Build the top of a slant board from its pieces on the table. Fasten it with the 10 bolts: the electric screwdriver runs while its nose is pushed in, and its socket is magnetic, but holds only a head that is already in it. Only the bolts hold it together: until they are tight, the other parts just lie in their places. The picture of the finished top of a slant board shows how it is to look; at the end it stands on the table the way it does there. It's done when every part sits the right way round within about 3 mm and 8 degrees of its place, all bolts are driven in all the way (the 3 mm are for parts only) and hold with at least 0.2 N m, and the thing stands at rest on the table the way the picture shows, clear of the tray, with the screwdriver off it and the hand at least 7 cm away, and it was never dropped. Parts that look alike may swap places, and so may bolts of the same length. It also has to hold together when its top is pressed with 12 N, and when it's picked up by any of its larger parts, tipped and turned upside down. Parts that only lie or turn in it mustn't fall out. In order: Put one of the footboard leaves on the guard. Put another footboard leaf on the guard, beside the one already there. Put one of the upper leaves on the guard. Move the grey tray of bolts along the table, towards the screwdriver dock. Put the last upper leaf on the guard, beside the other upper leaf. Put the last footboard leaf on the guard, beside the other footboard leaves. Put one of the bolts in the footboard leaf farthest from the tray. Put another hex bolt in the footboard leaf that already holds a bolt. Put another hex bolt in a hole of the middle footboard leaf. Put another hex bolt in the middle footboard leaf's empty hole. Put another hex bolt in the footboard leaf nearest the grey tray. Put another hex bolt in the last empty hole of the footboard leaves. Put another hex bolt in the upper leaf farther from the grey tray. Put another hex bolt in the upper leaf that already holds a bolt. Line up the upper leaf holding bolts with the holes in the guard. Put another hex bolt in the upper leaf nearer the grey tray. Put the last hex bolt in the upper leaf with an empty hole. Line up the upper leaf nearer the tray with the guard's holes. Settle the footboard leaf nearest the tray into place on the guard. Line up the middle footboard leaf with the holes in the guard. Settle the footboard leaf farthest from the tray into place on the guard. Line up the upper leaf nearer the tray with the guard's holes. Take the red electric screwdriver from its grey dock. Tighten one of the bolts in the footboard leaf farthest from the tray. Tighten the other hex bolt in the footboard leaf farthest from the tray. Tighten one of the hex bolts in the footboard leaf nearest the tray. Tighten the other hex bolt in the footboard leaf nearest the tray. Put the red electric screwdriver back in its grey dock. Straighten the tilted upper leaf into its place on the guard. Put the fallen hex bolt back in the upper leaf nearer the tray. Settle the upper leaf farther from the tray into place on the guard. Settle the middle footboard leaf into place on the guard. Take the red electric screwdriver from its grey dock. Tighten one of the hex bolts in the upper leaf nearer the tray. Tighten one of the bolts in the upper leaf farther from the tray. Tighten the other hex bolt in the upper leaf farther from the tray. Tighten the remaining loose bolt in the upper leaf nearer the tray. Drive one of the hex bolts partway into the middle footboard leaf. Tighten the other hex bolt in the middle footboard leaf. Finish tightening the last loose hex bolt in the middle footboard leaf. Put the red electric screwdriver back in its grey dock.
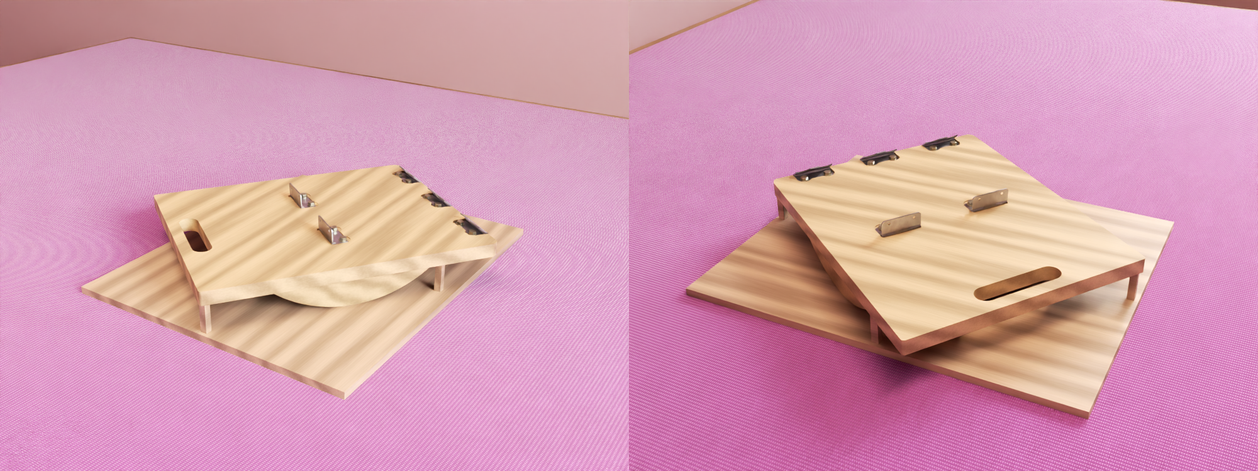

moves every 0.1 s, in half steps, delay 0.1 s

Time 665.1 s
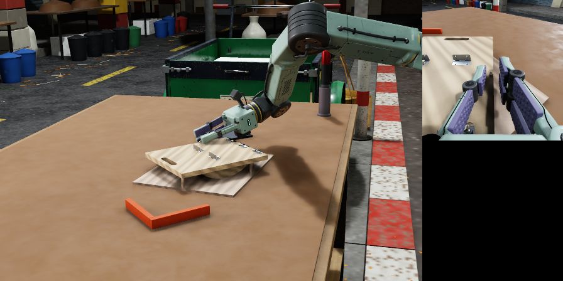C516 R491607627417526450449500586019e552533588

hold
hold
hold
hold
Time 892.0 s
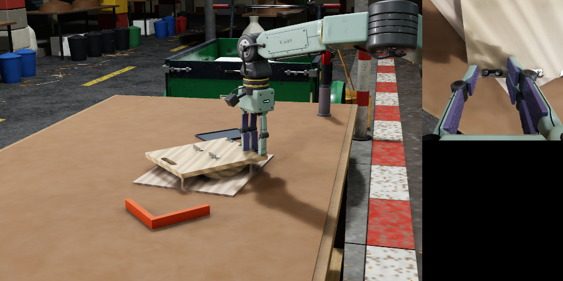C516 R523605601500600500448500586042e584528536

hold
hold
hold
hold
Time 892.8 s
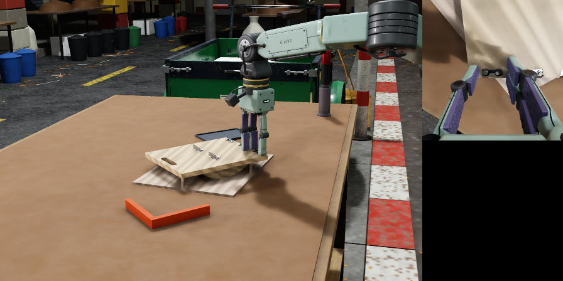C516 R523605601500600500448500586042e584528536

hold
hold
hold
hold
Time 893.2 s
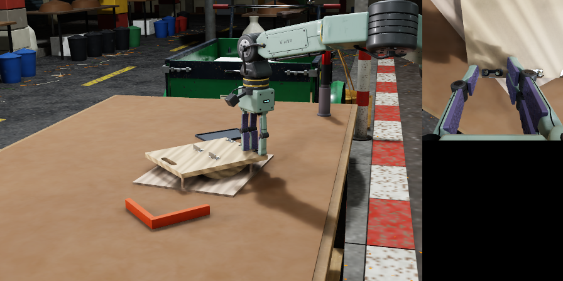C516 R523605601500600500448500586042e584528536

hold
hold
R500500500499500499500
R500500500496500499500
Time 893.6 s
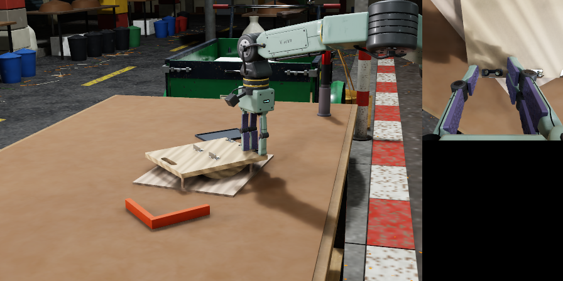C516 R523605601500600500448500586042e584528536

hold
hold
hold
hold
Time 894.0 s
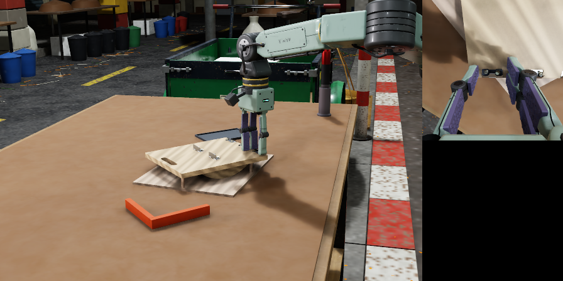C516 R523605601501600498448502586042e583527537

hold
hold
hold
hold
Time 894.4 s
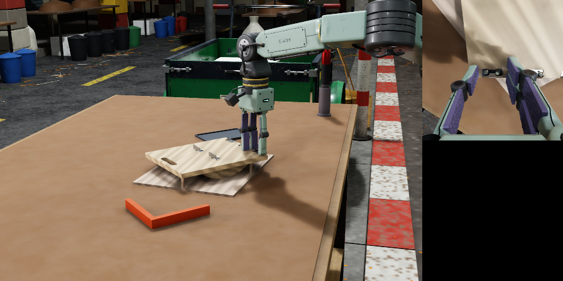C516 R523605601501600498448502586042e583527537

hold
R501502499
R501502499503500500500
hold
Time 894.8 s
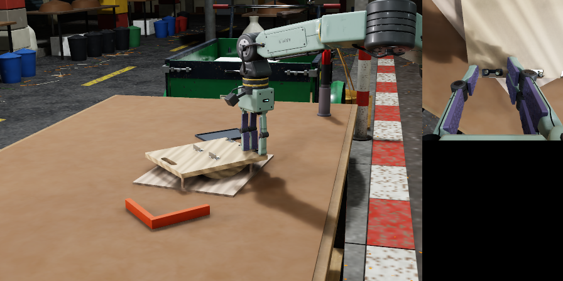C516 R524605601501600498448502586042e583527537

hold
hold
hold
hold
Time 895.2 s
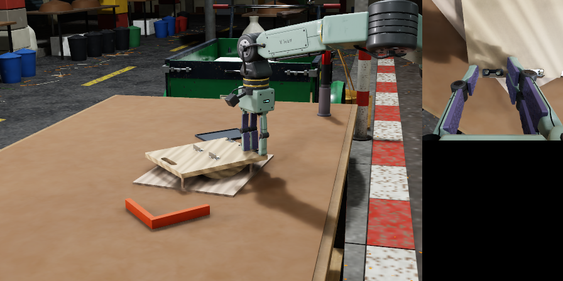C516 R524605601500600500448501586042e584528536

hold
hold
R500502500500500500480
R500500500
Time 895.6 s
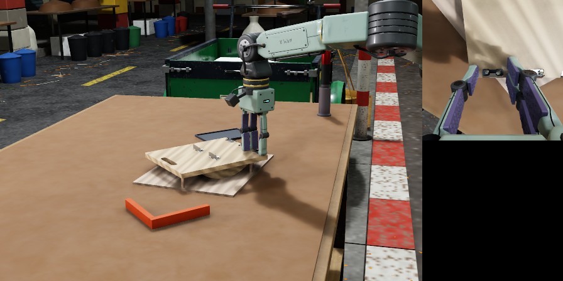C516 R524605601500600499448501586042e584528536

R500498500
hold
R497498500
hold
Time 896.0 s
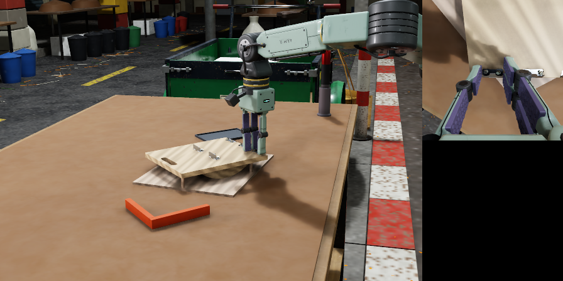C516 R524605601500600500448501585032e584528536

hold
hold
hold
hold
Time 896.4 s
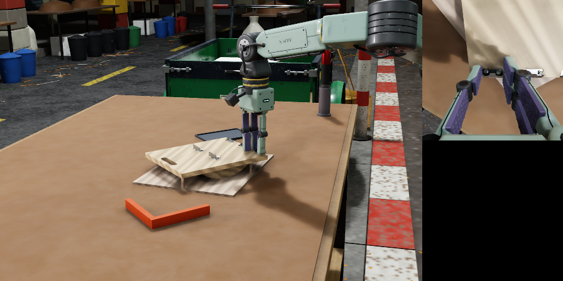C516 R524605601501600499448501586031e584528536

hold
hold
hold
hold
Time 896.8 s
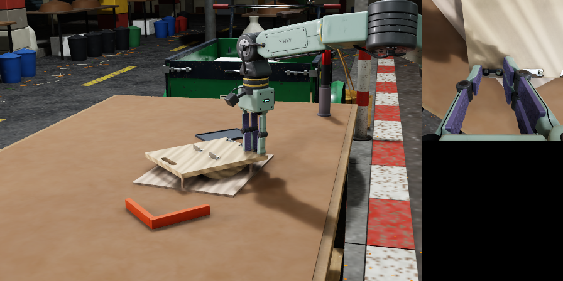C516 R524605601501600499448501586031e584528536

R500496500
R500494500
R500492500
R500494500
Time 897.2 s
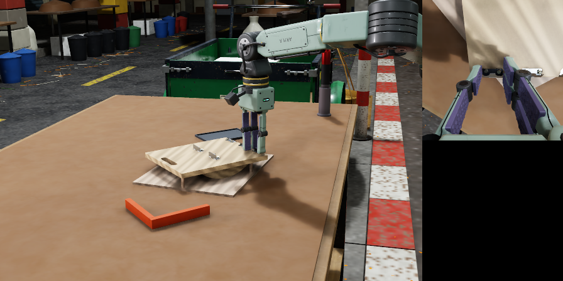C516 R524604601500600499448501586031e584527536

hold
hold
hold
hold
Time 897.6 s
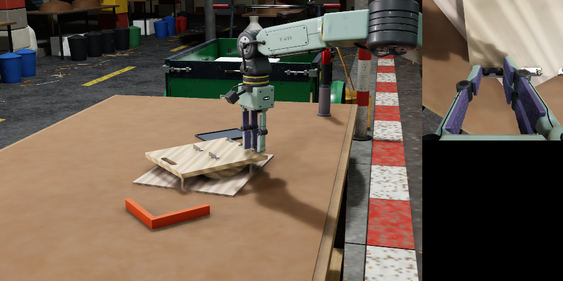C516 R524604601500600499448501586031e584527536

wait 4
R501498501499500499500
R501498501500500497500
R500500500500500497500
hold
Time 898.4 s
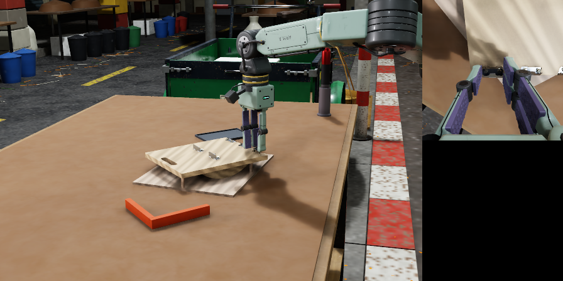C516 R524603601502600499448501586031e584527536

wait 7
R501500501
R501500501499500501500
hold
hold
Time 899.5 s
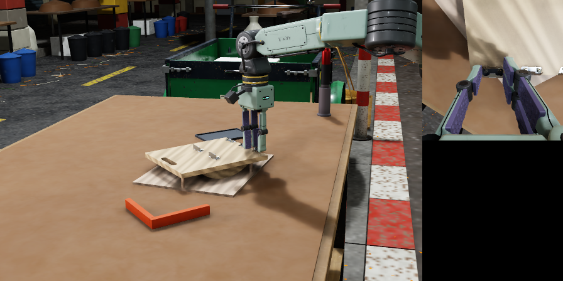C516 R524604601502600499448502586031e584527537

hold
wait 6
R500500500500500503500
R500500500501500504500
hold
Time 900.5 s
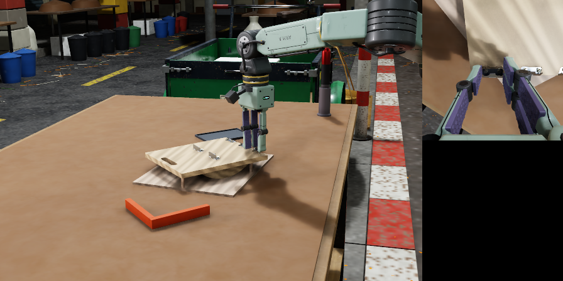C516 R524604601501600499448502586031e584527536

hold
hold
R500500500
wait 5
R499500499501500499500
hold
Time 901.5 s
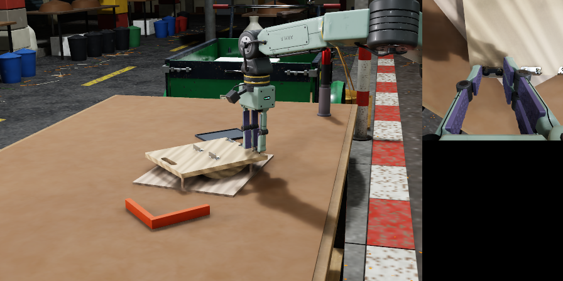C516 R524604601500600499448500586031e585527536

hold
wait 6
R500502500
R501508499
R501510499
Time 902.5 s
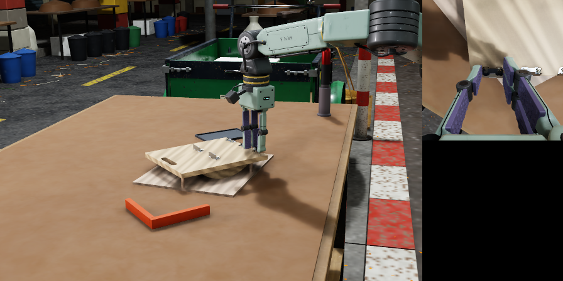C516 R524604601500600500448500586031e585527536

hold
hold
hold
hold
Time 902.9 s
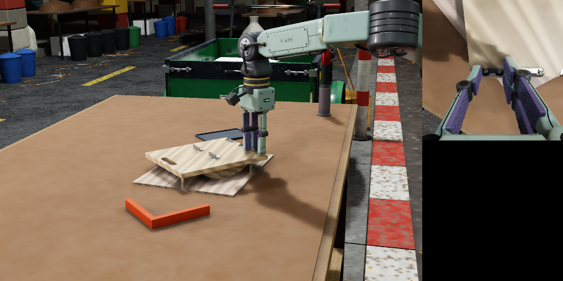C516 R524605600500600500448500586031e584527536

hold
hold
hold
hold
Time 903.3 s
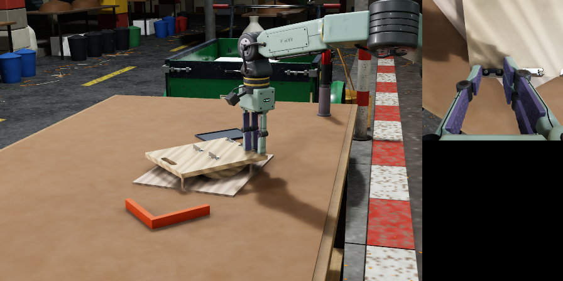C516 R524605600500600500448500586031e584527536

R500500500
R499498501
R499494501
R500492500
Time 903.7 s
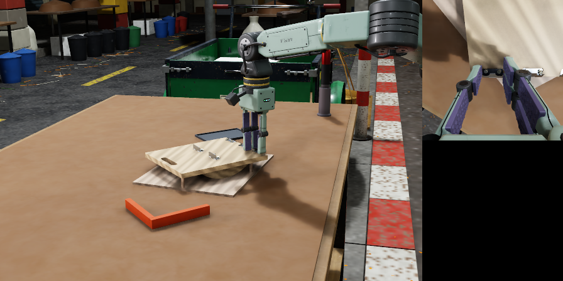C516 R524605601500600500448500585031e584527536

R500494500
hold
hold
hold
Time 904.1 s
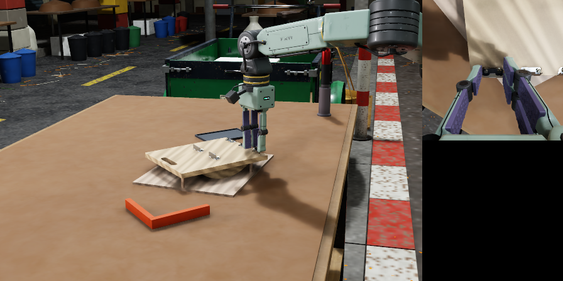C516 R524604601500600500448500586031e585527536

hold
hold
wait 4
R500500500499500499500
hold
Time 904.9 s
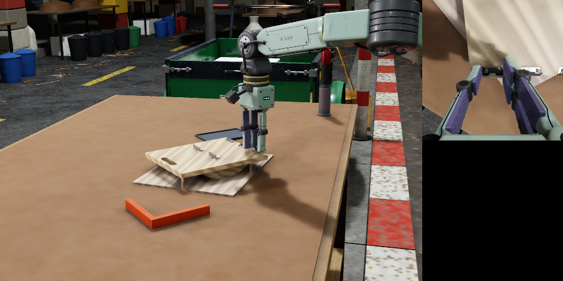C516 R524604601500600500448500586031e585527536

hold
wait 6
R500502500
R500506500
R501508501
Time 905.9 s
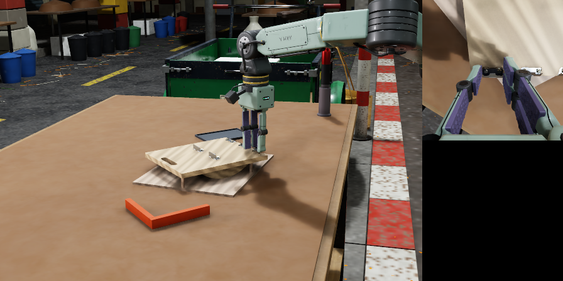C516 R524604601501600499448501585031e584527536

hold
R500502500
hold
hold
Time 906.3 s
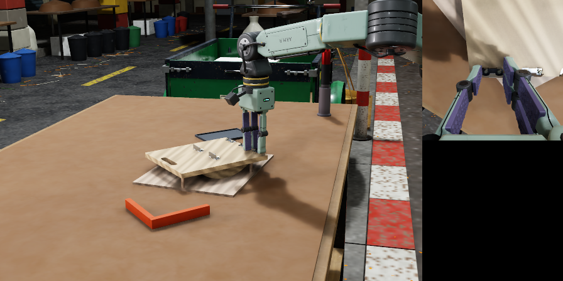C516 R524605601501600499448501586031e584527536

hold
hold
hold
hold
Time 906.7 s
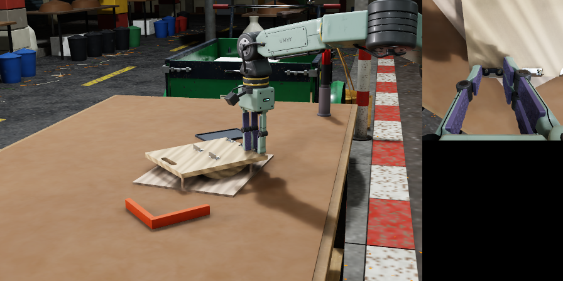C516 R524605601501600499448501586031e584527536

R500498500
R499496499
R499494499
hold
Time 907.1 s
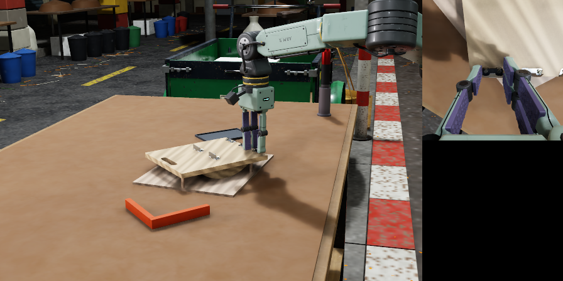C516 R524604601501600499448501586031e584527536

R501498499
hold
hold
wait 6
R499500501500500503500
